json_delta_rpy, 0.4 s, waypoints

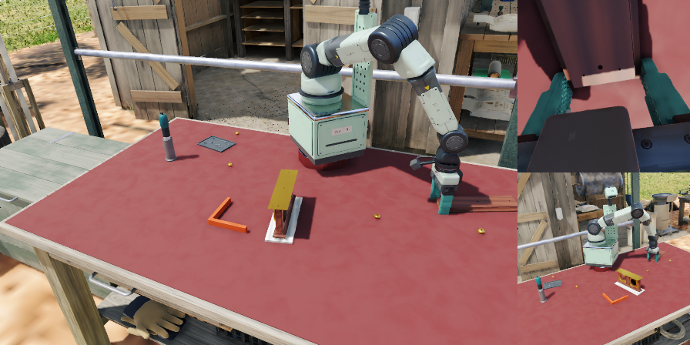R -192 429 12, 1 0 -100, 35 94 0, 73. Camera 602 1270 760, -22 -84 -50, -95 29 -7

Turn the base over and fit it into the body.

{"arm": {"position": {"x": 17.5, "y": -6.9, "z": 27.0}, "rotation": {"roll": -0.4, "pitch": 0.1, "yaw": -0.6}, "grip": 0.74}}
